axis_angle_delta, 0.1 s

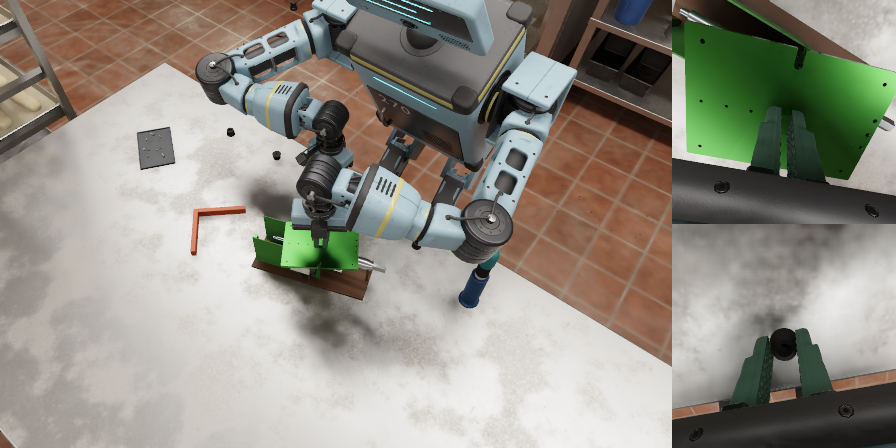R 300 -110 51, 0 -1 -100, 0 -100 1, 21. L 521 40 156, -1 0 -100, -58 81 1, 7. Base. Camera 996 430 1074, -47 -35 -81, -62 79 2

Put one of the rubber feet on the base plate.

right position: 0.0 0.0 0.1; rotation: 0.44 -0.88 0.20 0.2; gripper: 0.0
left position: 0.2 -5.2 -0.1; rotation: -0.03 -0.05 -1.00 9.0; gripper: 0.0
base: 0.0 0.0 0.0
